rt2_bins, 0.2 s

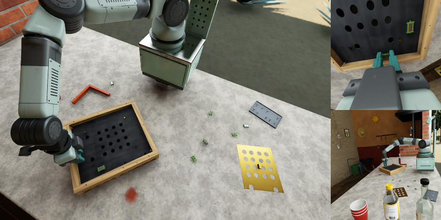R 590 -91 72, 0 0 -100, 60 80 0, 22. Camera 604 231 644, -51 -19 -84, -44 89 6

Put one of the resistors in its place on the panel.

0 128 128 124 128 128 128 222
